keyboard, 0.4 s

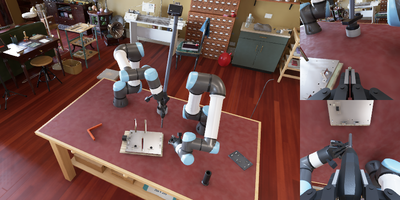R 105 877 1049, 32 95 -3, 9 0 100, 32. L 199 1147 1025, -20 33 92, 98 14 16, 1. Camera 1252, 1 61 79, 100 -2 0

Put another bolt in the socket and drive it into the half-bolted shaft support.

R> d43 f5 s1 x10 L> d5 r6 s13 i12 q9 l2 x1
